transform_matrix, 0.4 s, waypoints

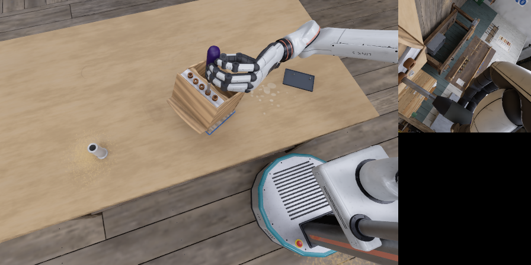R 549 526 343, 50 86 -5, -86 50 -4, 29, tips 21 38 176, 30 89 178, 6 89 178, -18 88 172, -39 87 155. Base. Camera 198 706 838, 32 -14 -94, -32 -95 3
matrix: 0.011 -0.864 0.503 0.549 -0.064 0.502 0.863 0.526 -0.998 -0.042 -0.049 0.343; gripper: 0.029; thumb: 0.021 0.038 0.176; index: 0.030 0.089 0.178; middle: 0.006 0.089 0.178; ring: -0.018 0.088 0.172; little: -0.039 0.087 0.155
base: 0.000 0.000 0.000

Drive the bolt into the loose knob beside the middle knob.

matrix: 0.012 -0.864 0.503 0.548 -0.065 0.502 0.863 0.527 -0.998 -0.043 -0.051 0.338; gripper: 0.015; thumb: 0.022 0.065 0.168; index: 0.029 0.073 0.173; middle: 0.006 0.079 0.174; ring: -0.018 0.085 0.171
